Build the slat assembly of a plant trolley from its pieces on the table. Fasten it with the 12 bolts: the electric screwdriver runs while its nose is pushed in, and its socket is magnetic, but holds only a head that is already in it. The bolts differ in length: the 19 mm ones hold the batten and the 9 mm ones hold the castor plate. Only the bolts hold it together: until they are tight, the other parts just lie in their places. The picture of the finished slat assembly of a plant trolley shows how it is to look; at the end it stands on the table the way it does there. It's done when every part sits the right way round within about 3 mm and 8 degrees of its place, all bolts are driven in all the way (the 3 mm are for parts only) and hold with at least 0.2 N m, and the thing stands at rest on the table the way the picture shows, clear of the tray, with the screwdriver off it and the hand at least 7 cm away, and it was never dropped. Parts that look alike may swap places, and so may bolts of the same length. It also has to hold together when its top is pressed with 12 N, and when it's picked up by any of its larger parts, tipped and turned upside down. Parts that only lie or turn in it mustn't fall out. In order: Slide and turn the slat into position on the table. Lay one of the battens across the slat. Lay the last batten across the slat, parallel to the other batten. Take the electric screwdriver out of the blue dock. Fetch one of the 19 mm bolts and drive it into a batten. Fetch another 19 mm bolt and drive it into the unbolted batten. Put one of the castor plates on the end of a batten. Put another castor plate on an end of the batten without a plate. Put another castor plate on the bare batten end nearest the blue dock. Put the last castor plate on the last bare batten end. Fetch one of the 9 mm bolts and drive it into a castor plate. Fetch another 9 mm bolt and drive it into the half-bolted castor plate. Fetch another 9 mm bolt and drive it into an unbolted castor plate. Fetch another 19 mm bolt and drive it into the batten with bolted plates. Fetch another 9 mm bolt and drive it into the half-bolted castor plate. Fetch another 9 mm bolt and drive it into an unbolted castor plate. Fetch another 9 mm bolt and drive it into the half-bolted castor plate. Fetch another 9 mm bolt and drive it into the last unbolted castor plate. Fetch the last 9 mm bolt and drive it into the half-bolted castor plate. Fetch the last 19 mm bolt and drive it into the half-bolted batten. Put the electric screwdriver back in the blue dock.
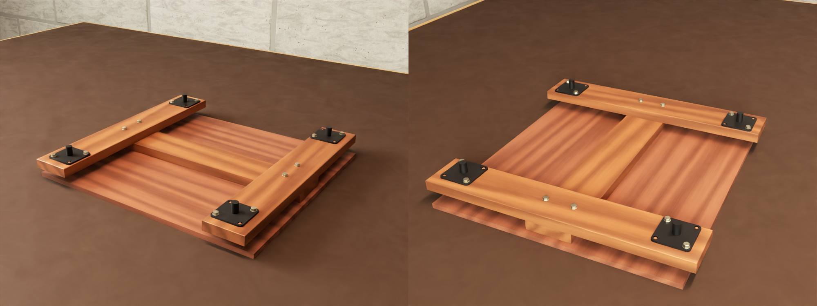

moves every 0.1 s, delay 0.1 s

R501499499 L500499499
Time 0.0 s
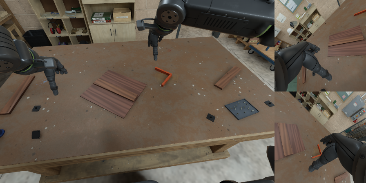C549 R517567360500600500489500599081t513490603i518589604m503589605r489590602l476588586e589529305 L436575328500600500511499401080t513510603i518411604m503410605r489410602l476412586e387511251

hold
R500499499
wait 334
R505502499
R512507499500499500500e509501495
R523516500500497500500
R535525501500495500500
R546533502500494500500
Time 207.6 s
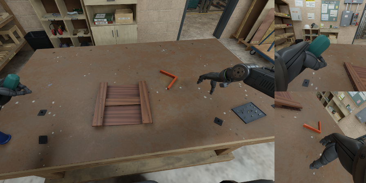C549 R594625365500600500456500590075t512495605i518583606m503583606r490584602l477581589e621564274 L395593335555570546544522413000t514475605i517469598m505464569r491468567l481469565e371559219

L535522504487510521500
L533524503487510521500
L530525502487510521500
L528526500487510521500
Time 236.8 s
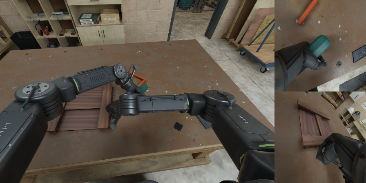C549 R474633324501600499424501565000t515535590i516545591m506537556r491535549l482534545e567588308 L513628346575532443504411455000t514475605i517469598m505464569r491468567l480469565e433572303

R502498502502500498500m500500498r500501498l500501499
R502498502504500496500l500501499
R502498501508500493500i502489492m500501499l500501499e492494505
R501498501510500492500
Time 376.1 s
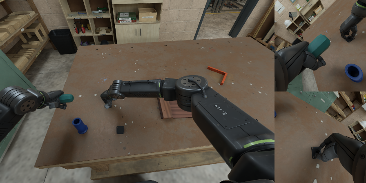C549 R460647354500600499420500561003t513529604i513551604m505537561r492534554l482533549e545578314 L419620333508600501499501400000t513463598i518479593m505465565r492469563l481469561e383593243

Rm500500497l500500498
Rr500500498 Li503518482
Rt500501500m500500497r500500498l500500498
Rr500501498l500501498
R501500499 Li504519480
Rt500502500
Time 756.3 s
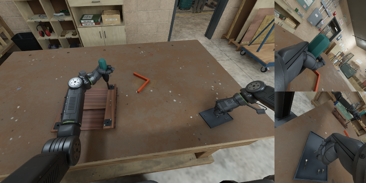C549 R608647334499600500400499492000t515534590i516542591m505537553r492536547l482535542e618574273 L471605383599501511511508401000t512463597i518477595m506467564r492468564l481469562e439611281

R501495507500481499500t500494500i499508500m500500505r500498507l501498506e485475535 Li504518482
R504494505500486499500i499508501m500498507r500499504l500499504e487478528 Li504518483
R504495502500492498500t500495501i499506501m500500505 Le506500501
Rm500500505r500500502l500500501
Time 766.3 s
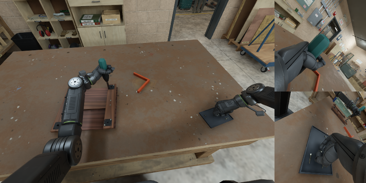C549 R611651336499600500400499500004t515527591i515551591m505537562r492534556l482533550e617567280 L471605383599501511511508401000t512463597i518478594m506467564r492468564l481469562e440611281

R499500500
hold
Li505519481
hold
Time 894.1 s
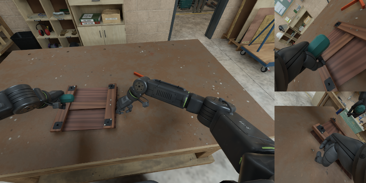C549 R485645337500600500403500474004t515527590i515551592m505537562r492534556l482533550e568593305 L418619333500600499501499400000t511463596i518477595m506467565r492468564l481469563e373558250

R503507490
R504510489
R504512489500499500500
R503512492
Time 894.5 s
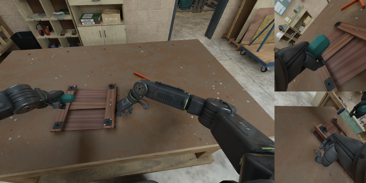C549 R485647335500600500404500473004t515527590i515551592m505537562r492534556l482533550e569594304 L418619333500600499501499400000t511463596i518477595m506467565r492468564l481469563e374558250

R502511495
R501508498 Li504518483
hold
hold
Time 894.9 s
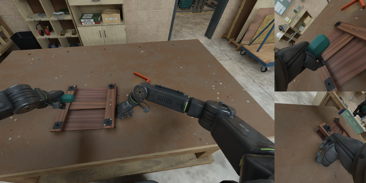C549 R485651334500600500404500473004t515527590i515551592m505537562r492534556l482533550e569596303 L418619333500600499501499400000t511463596i518477595m506467565r492468564l481469563e373558250

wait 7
Ri500501500
R501500499
Li503517484
R501501499t500502500i500499500
Rt500504499i500496499m500500499r500500498l500500499
Rt501506498i501494498m500500497l500500498 Li504518483
Ri501495498r500500497
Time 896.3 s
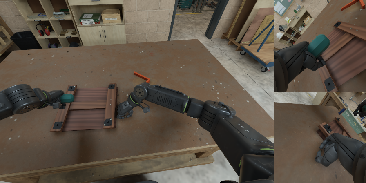C549 R485651334500600500404500473002t515529590i515551591m506537562r492534555l482533550e569596303 L418619333500600499501499400000t512463596i518477594m506467565r492468564l481469563e374558250

Rt500503499m500500497l500500498
Rt500502499i500498499m500500497r500500498l500500498
Rt500502500i500498500r500500498
R501500499m500500497r500500498l501500498
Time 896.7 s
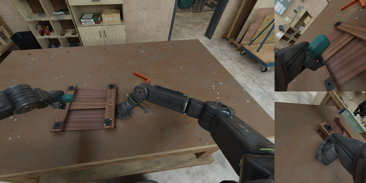C549 R485651334500600499404500473000t515533588i516546589m506537558r492534552l482533547e569597303 L418619333500600499501499400000t512463596i518477595m506467565r492468564l481469563e373558250

Rt500502500i500497500r500500498
R501501499t500503499m500500497r500500498l500501498
Rt500501500i500498500r500500498
Ri500499500m500501499r500501499
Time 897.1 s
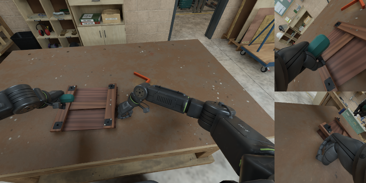C549 R485651334500600500404500473000t515534589i516545590m506537555r492534550l483533545e569597303 L418619333500600499501499400000t512463596i518477594m506467565r492468564l481469563e373558250

Rt500503499i500497499
Rm500501500r499501499l500501499 Li504517484
R502500499t500504499
Ri501497499m500500499
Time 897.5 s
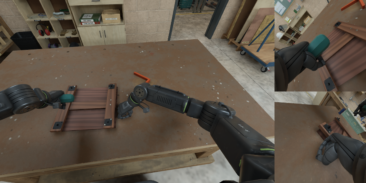C549 R485651334500600500404500473000t515534589i516545590m506537554r492535549l482534544e569597303 L418619333500600499501499400000t512463596i518478594m506467565r492468564l481469563e373558251

Rr500501499
Rt500502499
Ri500497499m500500501r500501500l500499501
Rm500500502r500500501
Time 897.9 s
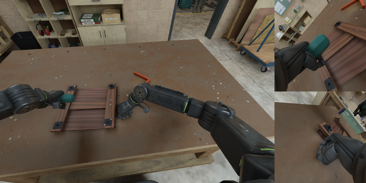C549 R486651334500600500404500473000t515534589i516545590m506537553r491536548l482535543e569597303 L418619333500600499501499400000t512463596i518477594m506467565r492468564l481469563e374558250

hold
hold
Rr500500501e490526483
Li503517484
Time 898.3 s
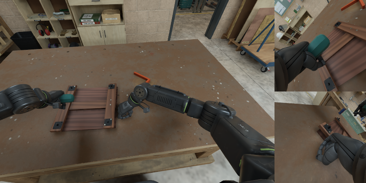C549 R486651334500600500404500473000t515534589i516545590m506537555r491535549l482534544e569597303 L418619333500600499501499400000t512463596i518477594m506467565r492468564l481469563e374558251

R501499499
R501497499r500500499
R501494499 Li504518483
R501491500
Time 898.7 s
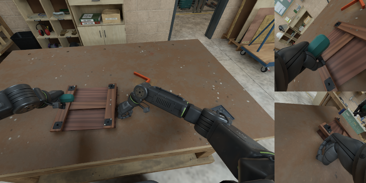C549 R485651334500600499404500473000t515534589i516545591m506537555r492535549l482534544e567603299 L418619333500600499501499400000t512463596i518477594m506467565r492468564l481469563e374558250

R501488500t500502500
R501486500r500500501
R501485499m500500501
R501485499l501500501
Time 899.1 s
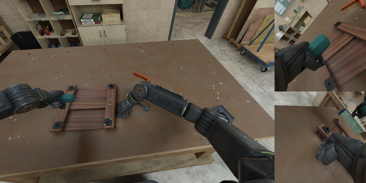C549 R485648334500600500404500473000t515534590i516545591m506537555r492535549l482534544e567602299 L418619333500600499501499400000t512463596i518477595m506467565r492468564l481469563e373558250

hold
hold
R501497499
Li504518483
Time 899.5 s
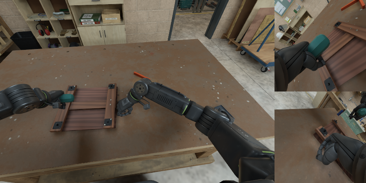C549 R485644334500600500404500473000t515534590i516545591m506537556r492535550l482534545e568601300 L418619333500600499501499400000t512463596i518477594m506467565r492468564l481469563e373558250

hold
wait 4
R503496498500502500500
R505491496500504500500
R508490493500509500500
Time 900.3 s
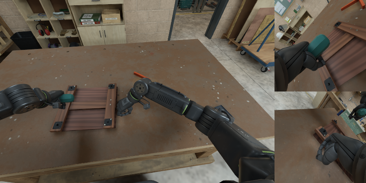C549 R486644334500600500404500473000t515534590i516545591m506537556r492535550l482534545e568601300 L418619333500600499501499400000t512463596i518477595m506467565r492468564l481469563e373558250

R510491491500513500500 Li504518483
R513493489500516500500
R514494489500518501500
R514495489500518501500
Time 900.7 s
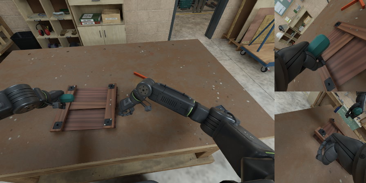C549 R488641331500600500401500485000t515534590i516545591m506537556r492535550l482534545e573601298 L418619333500600499501499400000t512463596i518477595m506467565r492468564l481469563e373558250

R514496489500519500500
R515497489500519500500
R515497489500519500500
R515498489500518500500
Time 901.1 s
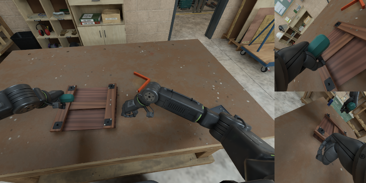C549 R492640328500600500400500505000t515534590i516545591m506537556r492535550l482534545e580603294 L418619333500600499501499400000t512463596i518477595m506467565r492468564l481469563e373558250

R515499489500518500500
R514499489500518500500 Li504518483
R514499489500519500500
R514500488500519500500
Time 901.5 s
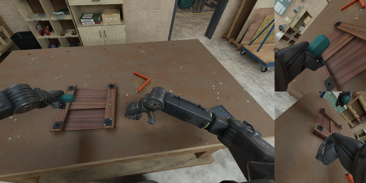C549 R496640325500600500403500525000t515534590i516545591m506537556r492535550l482534545e586604289 L418619333500600499501499400000t512463596i518477594m506467565r492468564l481469563e373558250

R515501488500519500500
R515501488500518500500
R515502489500518500500
R514503489500518500500
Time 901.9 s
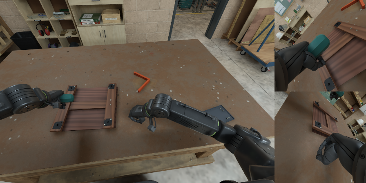C549 R501640322500600500410500544000t515534590i516545591m506537556r492535550l482534545e590606283 L418619333500600499501499400000t512463596i518477595m506467565r492468564l481469563e373558250

R513503489500518499500
R511502491500515499500
R509502492500511499500 Li504518483
R506501495500507500500
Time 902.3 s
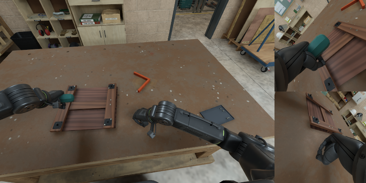C549 R505641319501600499420501561000t515534590i516545591m506537556r492535550l482534545e592608278 L418619333500600499501499400000t512463596i518477594m506467565r492468564l481469563e373558251

hold
hold
hold
hold
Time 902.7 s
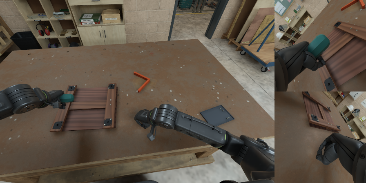C549 R506641318501600499424501565000t515534590i516545591m506537556r492535550l482534545e593609276 L418619333500600499501499400000t512463596i518477595m506467565r492468564l481469563e373558251

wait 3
Rt501501500 L506498500499499499500
L515497501496498498500i503517484
L529497502493497495500
Rt500502499 L543496504489495492500
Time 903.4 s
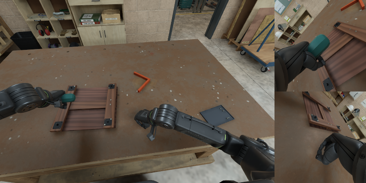C549 R506641318501600499424501565000t515534590i516545591m506537556r492535550l482534545e593609276 L421619333502600497502497400000t512463596i518477594m506467565r492468564l481469563e374558252

L555495505486493490500i504518483e518499546
Re500498503 L564494506483492488500
L570495507482492487500
L572497508481492487500
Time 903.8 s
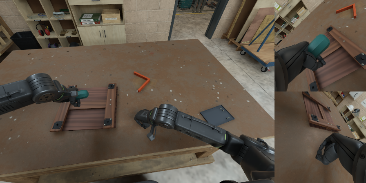C549 R506641318501600499424501565000t515534590i516545591m506537556r492535550l482534545e593609276 L438618334514597483508481402000t512463596i518477595m506467565r492468564l481469563e378558264

L573500509481491487500
L572501510481491486500
L571503511481491486500e544511546
L570506512481491486500
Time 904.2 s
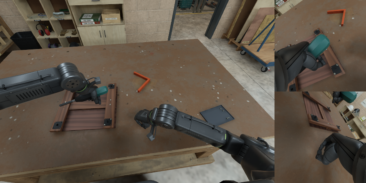C549 R506641318501600499424501565000t515534590i516545591m506537556r492535550l482534545e593608277 L461619337530589465513459410000t512463596i518477595m506467565r492468564l481469562e390560281

L569509512481491486500
L569511512482490486500
L568512512482490486500e552521529
L567514512482490486500i503517484
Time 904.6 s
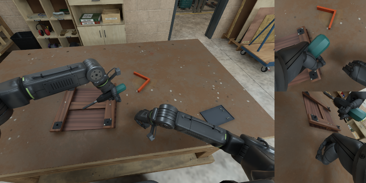C549 R506641318501600499424501565000t515534590i516545591m506537556r492535550l482534545e593608277 L483622340547573451513439422000t512463596i518477594m506467565r492468564l481469562e405565293

L566516514482490486500
L566519515482490485500
L564521515482490486500i504518483
L561523513483491487500
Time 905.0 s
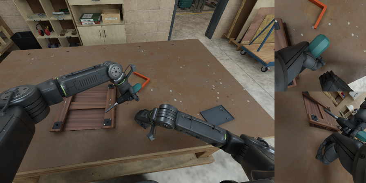C549 R506641318501600499424501565000t515534590i516545591m506537556r492535550l482534545e593608277 L505626344562553442509422438000t512463596i518477594m506467565r492468564l481469562e423573300

L552520510486492489500
L539516507489493491500
L525510504
L512505502497496497500
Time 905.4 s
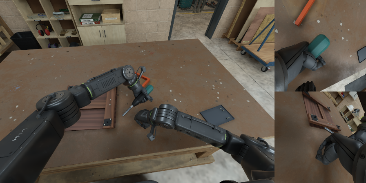C549 R506641318500600499424501565000t515534590i516545591m506537556r492535550l482534545e592608276 L521632347572535440503412453000t512463596i518477595m506467565r492468564l481469562e443581302

hold
L500500500500499500500
hold
L499499499501500501500
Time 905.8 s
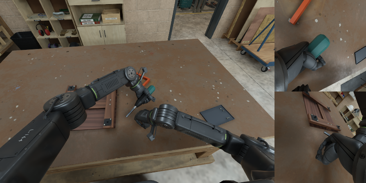C549 R506641318500600499424501565000t515534590i516545591m506537556r492535550l482534545e593608276 L524633347574532441502411455000t512463596i518477594m506467565r492468564l481469562e447582301

hold
Li503517484
L499498499
hold
Li504518483
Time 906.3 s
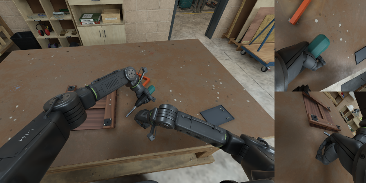C549 R506641318500600499424501565000t515534590i516545591m506537556r492535550l482534545e593608276 L524633348574532441503411454000t512463596i518477595m506467565r492468564l481469562e447582301

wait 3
L499498499500500501500
R496497499
R490492499
R480486500e482501515
R469481502e474496528
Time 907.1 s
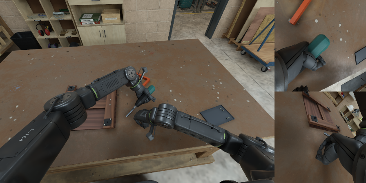C549 R504640318500600499424501565000t515534590i516545591m506537556r492535550l482534545e592608277 L524633348574532441503411454000t512463596i518477594m506467565r492468564l481469562e447582301

R461480506t499502499e468490538
R456484511e464484544
R454489517e463480544 Li504517484
R454494522e462477542
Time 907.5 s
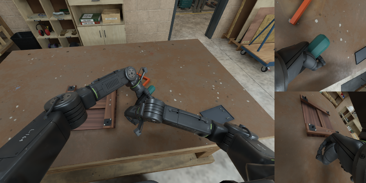C549 R493635320501600499424501565000t515534590i516545591m506537556r492535550l482534545e583607287 L524633348574532441503411454000t512463596i518478594m506467565r492468564l481469562e448582301

R458497523
R466498520
R475498514
R485498508
